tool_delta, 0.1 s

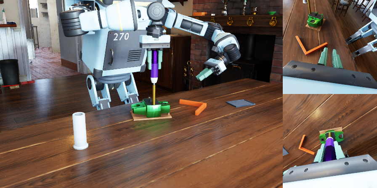R 51 182 1040, 0 100 1, -97 0 -23, 28. L 292 283 1286, -79 57 -23, -28 0 96, 16. Base. Camera 405, 0 28 96, 100 0 0

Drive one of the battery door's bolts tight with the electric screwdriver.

R500500505500500501473 L500500500500500500500 B500500500
